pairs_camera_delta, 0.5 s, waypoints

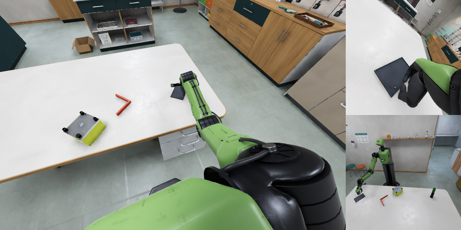R 74 -151 865, 8 60 79, -4 -79 61, 1, tips 18 35 107, 19 59 108, 6 43 74, -10 40 66. Base. Head -22 56. Camera 1435, 0 -56 -83

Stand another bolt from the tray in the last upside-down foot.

position x=-11 y=+28 z=+35 rotation rx=+0.2 ry=-1.1 rz=+8.5 thumb thumb_x=+0 thumb_y=+0 thumb_z=+0 index index_x=+0 index_y=+0 index_z=+0 middle middle_x=+0 middle_y=+0 middle_z=+0 ring ring_x=+0 ring_y=+0 ring_z=+0 | base forward=+0 left=+0 turn_left=+0.0 | head pan=+0.0 tilt=-0.2
